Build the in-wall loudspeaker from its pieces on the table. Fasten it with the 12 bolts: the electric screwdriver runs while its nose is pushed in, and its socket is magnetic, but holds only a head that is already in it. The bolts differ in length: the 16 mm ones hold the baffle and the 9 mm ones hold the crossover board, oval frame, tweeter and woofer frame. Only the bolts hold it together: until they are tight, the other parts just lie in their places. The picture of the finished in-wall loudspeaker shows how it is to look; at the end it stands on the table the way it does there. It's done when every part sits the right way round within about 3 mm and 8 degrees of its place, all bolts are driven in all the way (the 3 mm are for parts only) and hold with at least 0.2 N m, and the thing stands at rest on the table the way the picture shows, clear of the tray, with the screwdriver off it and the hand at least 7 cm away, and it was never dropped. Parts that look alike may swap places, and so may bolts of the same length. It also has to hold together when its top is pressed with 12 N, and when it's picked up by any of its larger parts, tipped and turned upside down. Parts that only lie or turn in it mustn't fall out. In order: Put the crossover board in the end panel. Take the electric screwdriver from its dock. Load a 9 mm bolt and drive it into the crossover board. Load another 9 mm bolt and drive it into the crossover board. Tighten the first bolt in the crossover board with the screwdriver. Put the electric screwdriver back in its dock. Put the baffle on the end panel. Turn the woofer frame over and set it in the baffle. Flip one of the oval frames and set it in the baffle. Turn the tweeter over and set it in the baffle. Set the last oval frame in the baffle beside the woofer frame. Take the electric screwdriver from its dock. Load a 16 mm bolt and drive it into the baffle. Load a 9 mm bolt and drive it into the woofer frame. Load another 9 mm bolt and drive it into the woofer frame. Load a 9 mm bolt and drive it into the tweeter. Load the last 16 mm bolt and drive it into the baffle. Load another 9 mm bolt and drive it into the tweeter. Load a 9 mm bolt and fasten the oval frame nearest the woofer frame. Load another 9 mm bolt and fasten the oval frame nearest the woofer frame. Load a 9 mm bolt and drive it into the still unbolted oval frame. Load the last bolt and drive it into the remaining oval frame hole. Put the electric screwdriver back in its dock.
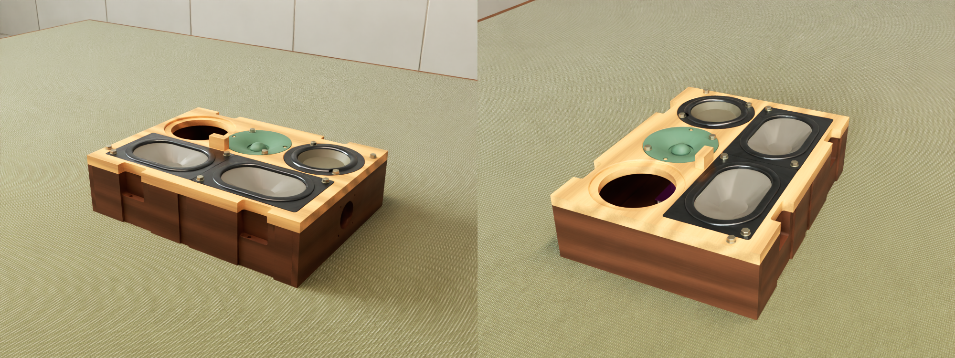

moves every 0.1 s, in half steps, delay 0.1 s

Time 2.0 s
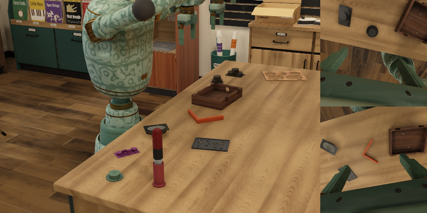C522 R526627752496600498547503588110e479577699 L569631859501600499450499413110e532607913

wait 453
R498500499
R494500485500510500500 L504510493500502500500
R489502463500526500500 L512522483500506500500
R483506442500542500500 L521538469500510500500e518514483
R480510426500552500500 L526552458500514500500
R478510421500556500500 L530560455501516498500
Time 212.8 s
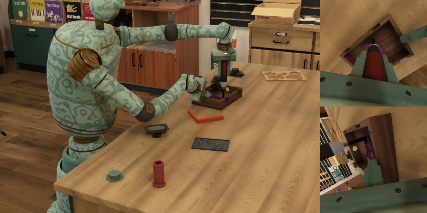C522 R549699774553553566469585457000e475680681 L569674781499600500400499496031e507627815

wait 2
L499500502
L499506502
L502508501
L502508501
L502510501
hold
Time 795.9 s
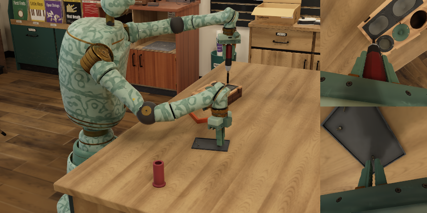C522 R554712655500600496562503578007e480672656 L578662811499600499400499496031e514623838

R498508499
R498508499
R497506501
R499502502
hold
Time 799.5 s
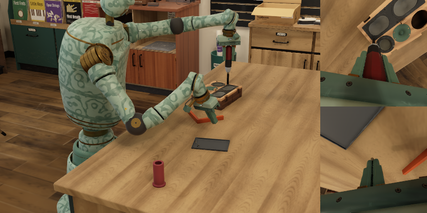C522 R553698692545588515428526565001e467686658 L578664811499600500400499496031e514624838

R496492556476434465500
R496492556472436463500e479518508
R494492557471436461500
R494492557469438460500 L497510501
R494492555468442458500
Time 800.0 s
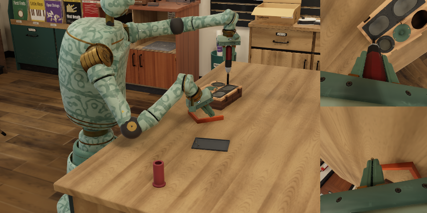C522 R551696707560576524420559512001e463689659 L578664811499600499400499496031e514624838

R494492555466444457500 L500510500
R494490557462446456500
R496490556460448455500
R494490555459450453500
R493490554459454453500
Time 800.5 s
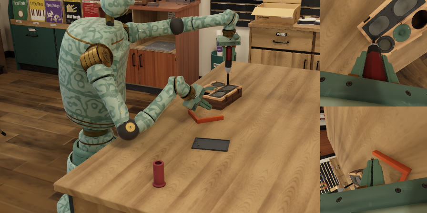C522 R548694724574557536465578449001e459690657 L578664811499600500400499496031e514624838

R492490556457458452500e497502501
R494490557453460451500
R492488556452460448500
R493488554452462448500
R493490553451468450500
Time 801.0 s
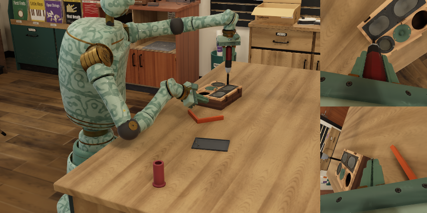C522 R545693739581538544522550416001e461689657 L578664811499600499400499496031e514624838

R493490553450472448500
R493490548451474450500
R493492540459478457500
R496496526475486473500
R498496514
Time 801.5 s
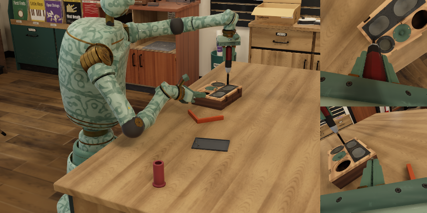C522 R544691749584523550551500414001e465687659 L578664811499600499400499496031e514624838

R500498506
hold
hold
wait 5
L500502500
L500496500
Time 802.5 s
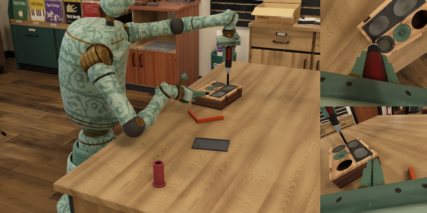C522 R544691750584522550551500414001e465687659 L578664811499600499400499496031e514624838

L498492499
L498490499
L498476499
L495456496
L483450475501492498500
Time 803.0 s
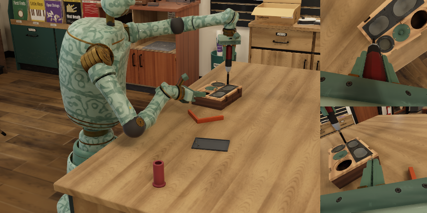C522 R544691750584523550551500414001e465687659 L579661811498600499400498496031e514621837

R498500499 L470460450500482500500
L460470430500474500500
L452476421500470500500
L450476416500470500500
L452476417499470502500
